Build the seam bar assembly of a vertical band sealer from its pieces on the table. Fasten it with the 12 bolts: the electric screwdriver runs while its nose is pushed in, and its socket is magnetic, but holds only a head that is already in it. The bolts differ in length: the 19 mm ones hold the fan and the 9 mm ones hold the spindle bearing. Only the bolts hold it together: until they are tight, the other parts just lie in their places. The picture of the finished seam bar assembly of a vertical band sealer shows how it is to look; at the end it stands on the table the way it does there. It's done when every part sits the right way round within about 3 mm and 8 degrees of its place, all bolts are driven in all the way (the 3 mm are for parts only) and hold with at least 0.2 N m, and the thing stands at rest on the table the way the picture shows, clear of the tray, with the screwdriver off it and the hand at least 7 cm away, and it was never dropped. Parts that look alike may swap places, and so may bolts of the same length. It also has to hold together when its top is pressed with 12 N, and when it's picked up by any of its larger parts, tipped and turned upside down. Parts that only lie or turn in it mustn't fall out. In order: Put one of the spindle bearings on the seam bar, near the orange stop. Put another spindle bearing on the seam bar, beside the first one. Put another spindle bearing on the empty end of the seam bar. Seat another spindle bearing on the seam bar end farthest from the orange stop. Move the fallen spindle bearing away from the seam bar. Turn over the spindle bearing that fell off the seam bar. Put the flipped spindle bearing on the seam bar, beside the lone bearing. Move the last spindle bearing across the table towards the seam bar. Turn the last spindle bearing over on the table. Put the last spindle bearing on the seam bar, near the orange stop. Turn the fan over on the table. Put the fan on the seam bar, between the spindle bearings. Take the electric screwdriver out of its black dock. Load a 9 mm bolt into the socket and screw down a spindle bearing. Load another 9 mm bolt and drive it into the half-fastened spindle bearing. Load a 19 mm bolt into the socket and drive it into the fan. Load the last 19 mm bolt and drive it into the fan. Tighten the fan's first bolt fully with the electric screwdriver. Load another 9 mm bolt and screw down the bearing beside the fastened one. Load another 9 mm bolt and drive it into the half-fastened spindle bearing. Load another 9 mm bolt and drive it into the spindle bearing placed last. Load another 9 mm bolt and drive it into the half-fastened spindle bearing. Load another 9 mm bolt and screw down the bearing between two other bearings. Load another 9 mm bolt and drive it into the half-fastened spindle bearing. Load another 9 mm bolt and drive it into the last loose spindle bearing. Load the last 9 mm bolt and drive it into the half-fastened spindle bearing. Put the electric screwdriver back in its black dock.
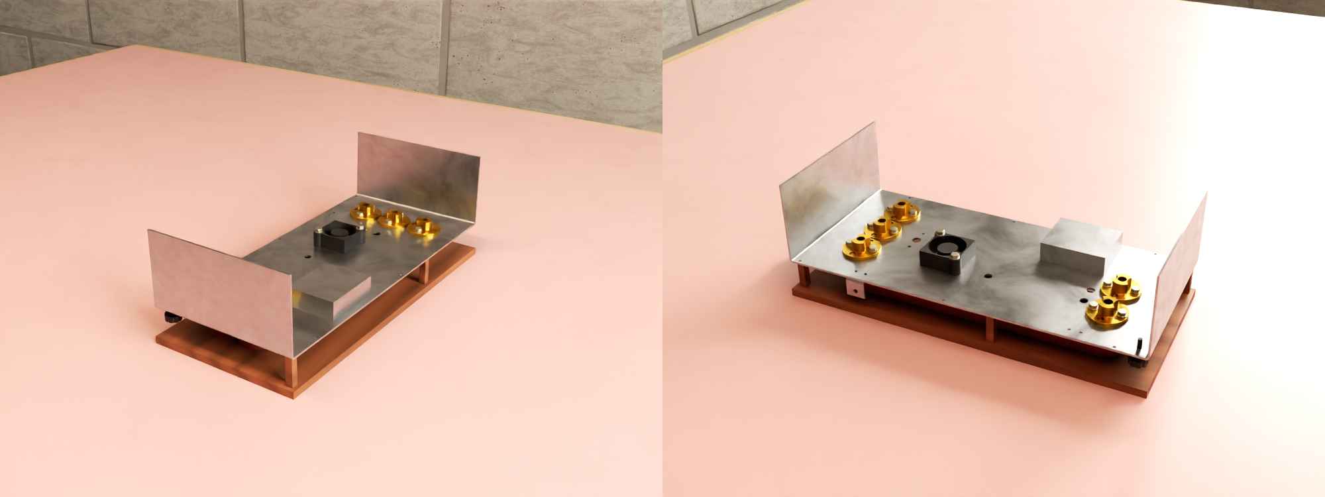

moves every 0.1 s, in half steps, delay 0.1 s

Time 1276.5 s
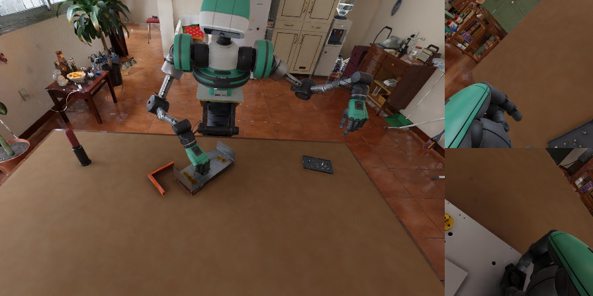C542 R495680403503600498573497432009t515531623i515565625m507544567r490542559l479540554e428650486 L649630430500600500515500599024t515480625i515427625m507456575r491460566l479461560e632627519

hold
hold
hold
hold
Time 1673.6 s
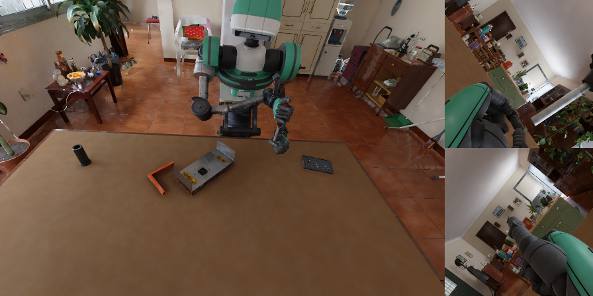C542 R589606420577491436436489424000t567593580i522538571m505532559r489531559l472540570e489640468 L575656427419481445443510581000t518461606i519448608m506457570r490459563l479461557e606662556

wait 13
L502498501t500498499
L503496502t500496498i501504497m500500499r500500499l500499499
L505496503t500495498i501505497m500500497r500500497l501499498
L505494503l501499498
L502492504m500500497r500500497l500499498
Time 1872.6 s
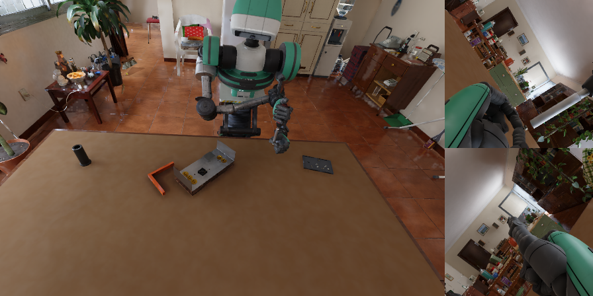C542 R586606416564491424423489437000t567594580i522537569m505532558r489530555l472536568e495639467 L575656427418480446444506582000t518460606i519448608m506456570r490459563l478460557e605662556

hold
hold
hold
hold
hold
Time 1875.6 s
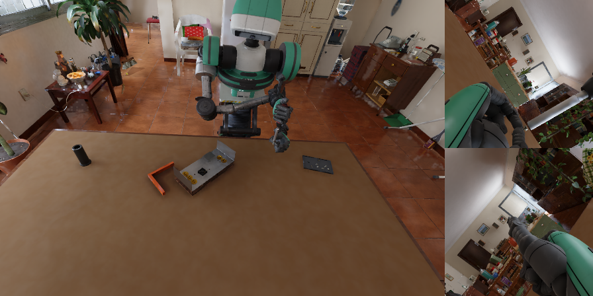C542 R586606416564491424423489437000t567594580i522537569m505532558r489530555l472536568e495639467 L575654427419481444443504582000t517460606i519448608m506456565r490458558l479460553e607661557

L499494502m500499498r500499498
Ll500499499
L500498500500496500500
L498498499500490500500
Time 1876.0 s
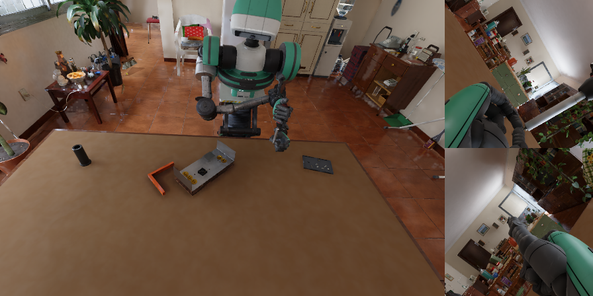C542 R586606416564491424423489437000t567594580i522537569m505532558r489530555l472536568e495639467 L575654427419481444443504582000t517460606i519448608m506455563r490457556l478458551e608661557

L498498499500486500500
L498498499
L500500500500500500500
L500500500500510500500
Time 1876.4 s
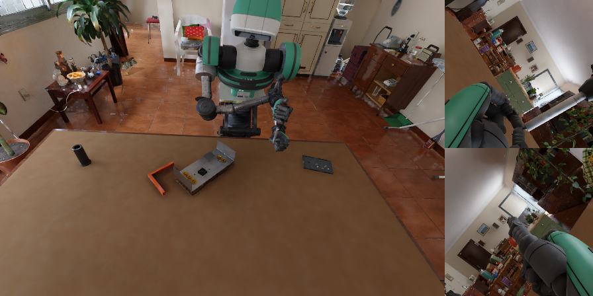C542 R586606416564491424423489437000t567594580i522537569m505532558r489530555l472536568e495639467 L575653427423481439437504578000t517460606i519448608m506455563r490457556l478458551e601661559

L502500501500516500500
L503500502500520500500
L503500502500518500500e560500485
L502498504
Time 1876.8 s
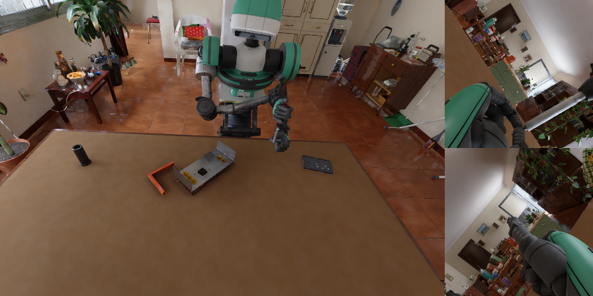C542 R586606416564491424423489437000t567594580i522537569m505532558r489530555l472536568e495639467 L575654427417481448446504584000t518460606i519448608m506455563r490457556l478458551e610661556

L501498503500500500500
L499496502500490500500
L498498499500486500500
hold
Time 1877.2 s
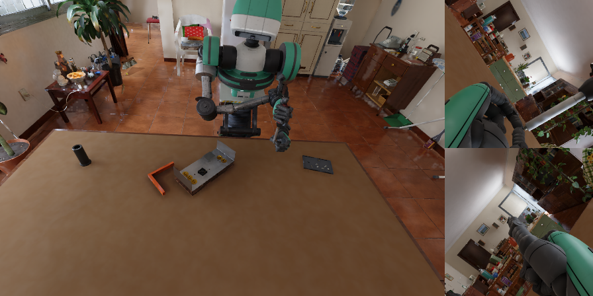C542 R586606416564491423423489437000t567594580i522537569m505532558r489530555l472536568e495639467 L575654428418481446445504583000t517460606i519448608m506455563r490457556l478458551e612661556

hold
hold
hold
hold
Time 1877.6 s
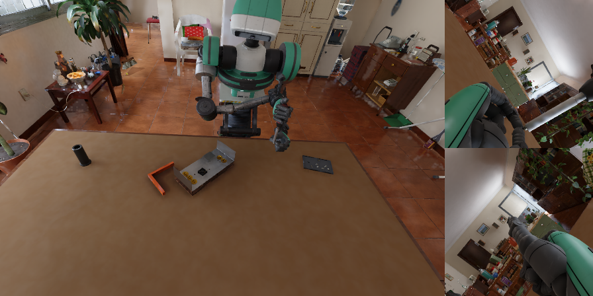C542 R586606416564492424423489437000t567594580i522537569m505532558r489530555l472536568e495639467 L575654427419481444443504582000t517460606i519448608m506455563r490457556l478458551e608661557

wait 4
Lt501496498
L498498499t501497498i501504497
Lt501498499i501504498m500500502r500500501l501501501
L500496500t500498499i500503498m500501503r500501502l501501502
L501496503t500498499m500501503r500501503
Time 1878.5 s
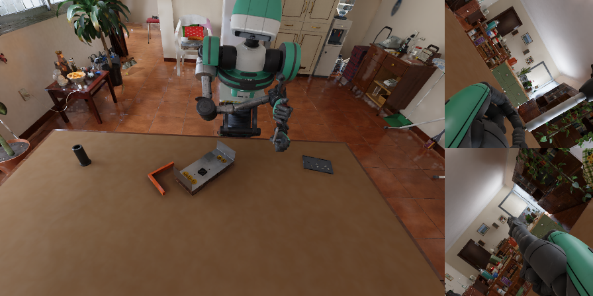C542 R586606416564492423423489437000t567594580i522537569m505532558r489530555l472536568e495639467 L575654427419481444443504582000t518460606i519448608m506455563r490457556l478458551e608661557

Lm500501503r500501503l500501502
L499496502t500499499m500500503l500501502
Li500502499r500501502
Lt500499500m500500502l500500502
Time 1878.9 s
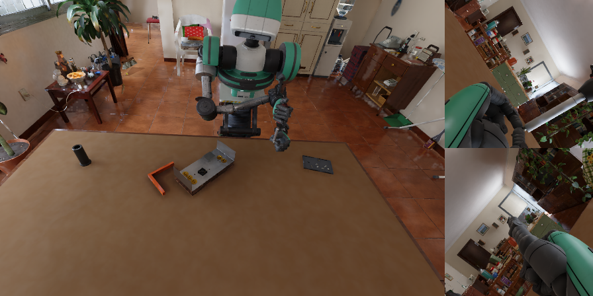C542 R586606416564492423423489437000t567594580i522537569m505532558r489530555l472536568e495639467 L575653427419481444443503582000t517460606i519448608m506457567r490459560l479460554e609661557

L500500500m500500502r500500502
L500504500
L500506500
L500508500m500500501
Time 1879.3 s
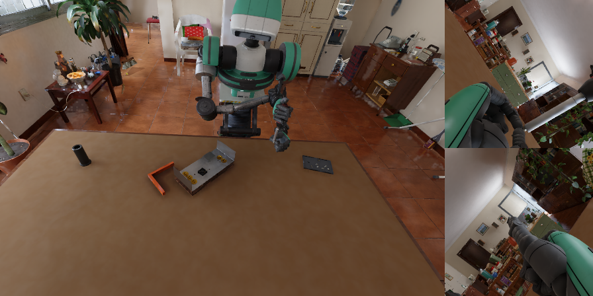C542 R586606416564492423423489437000t567594580i522537569m505532558r489530555l472536568e495639467 L575653427419481444443504582000t517460606i519448608m507457569r490459562l478460556e608661557

L499510502
L499508502
L501506503
L502502501
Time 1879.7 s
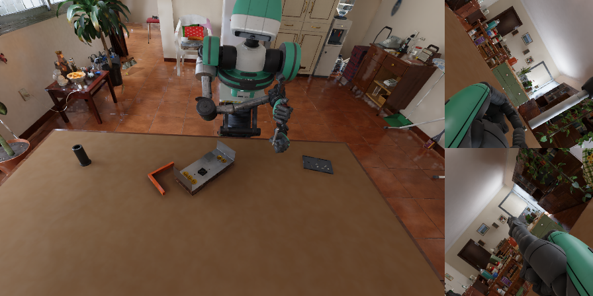C542 R586606416564492423423489437000t567594580i522537569m505532558r489530555l472536568e495639467 L575655428419481444443504582000t517460607i519448608m507457570r490459562l478460556e607661557

hold
hold
Ll501500501
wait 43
R500486500
R500466500
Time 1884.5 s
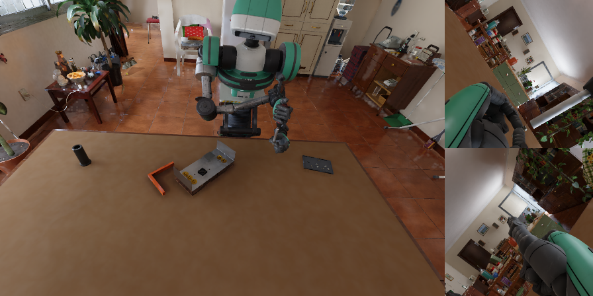C542 R586606416564491423423489437000t567594580i522537569m505532558r489530555l472536568e495639467 L575655428419481444443504582000t517460607i519448608m507457570r490459563l479460557e607661557

R502438501
R501418503e519470482
R512410503e530456477
R531414504e541432467 Le500500500
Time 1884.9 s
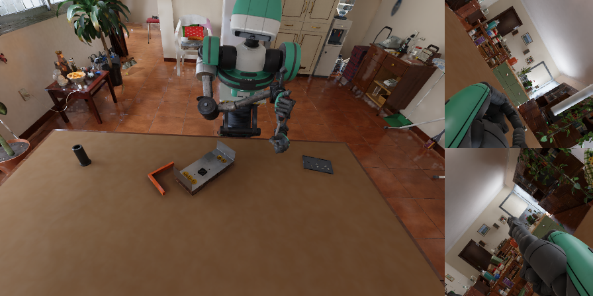C542 R586596416564491424423489437000t567594580i522537569m505532558r489530555l472536568e498636465 L575655428419481444443504582000t517460607i519448608m507457570r490459563l479460557e607661557

R547432505e547420466 L500500500
R552456505e542426473
R538476504
R518490502e513478494
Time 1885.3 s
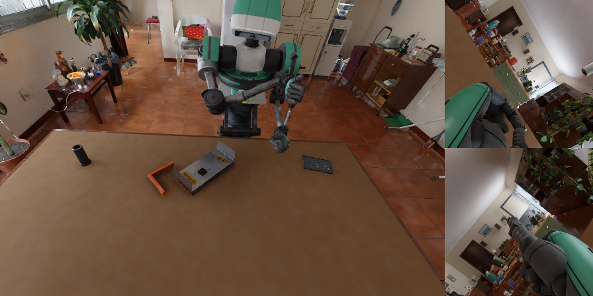C542 R594582417564491423423489437000t567594580i522537569m505532558r489530555l472536568e506622459 L575656427419481444443504582000t517460607i519448608m507457570r490459563l479460557e606661557

hold
hold
hold
hold
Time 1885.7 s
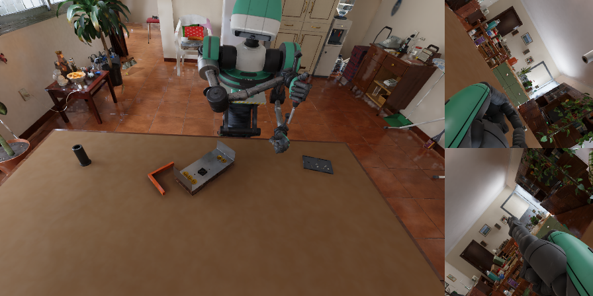C542 R596581417564491423423489437000t567594580i522537569m505532558r489530555l472536568e508619459 L575655428419481444443504582000t517460607i519448608m507457570r490459563l479460557e607661557

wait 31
Lt501499499
hold
hold
Li500501499
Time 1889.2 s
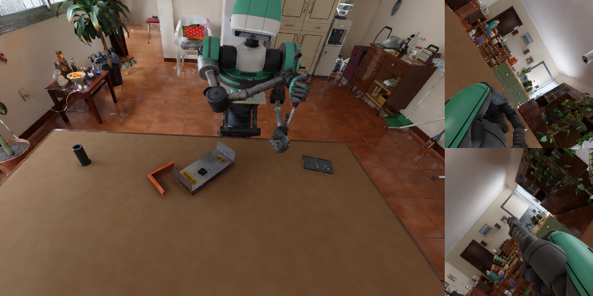C542 R596581417564491424423489437000t567594580i522537569m505532558r489530555l472536568e508619459 L575656428419481444443504582000t518461606i519448608m507457570r490459563l479460557e607661557

hold
hold
hold
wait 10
Lt499499499
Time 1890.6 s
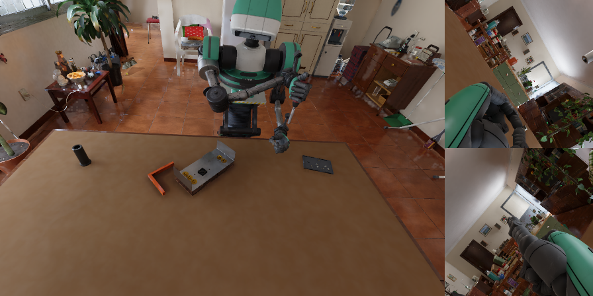C542 R596581417564491424423489437000t567594580i522537569m505532558r489530555l472536568e508619459 L575656428419481444443504582000t518461606i519448608m507457570r490459563l479460557e607661557

hold
R497502501
R488518499e484496494 L500500500497500501500t500499500
R478538500499504502500e472494491
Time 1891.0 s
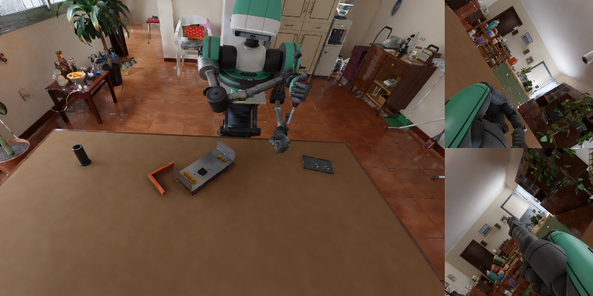C542 R596582417564491424423489437000t567594580i522537569m505532558r489530555l472536568e508619459 L575656428419481444443504582000t517461606i519448608m507457570r490459563l479460557e607661557

R468556498499506502500 L498500499496500499500
R463568497501506503500 L498498499496500499500
R465566498501504503500e467552517
R471554500501504503500e476556522 L500500500497500501500
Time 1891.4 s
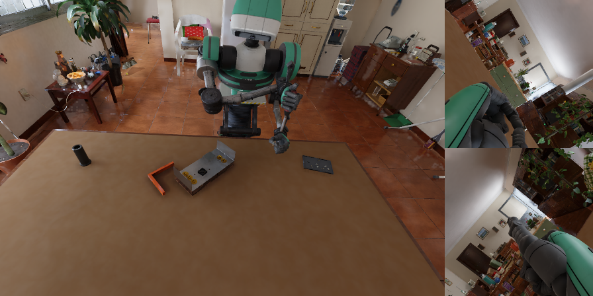C542 R589593417561492421421488440000t567594580i522537569m505532558r489530555l472536568e502621458 L575656427419479445443506582000t517460606i519448608m507457570r490459563l479460557e604662557

R484540499 L499500502497500501500
R496530499500502500500e496532517
R500524500
R502522501
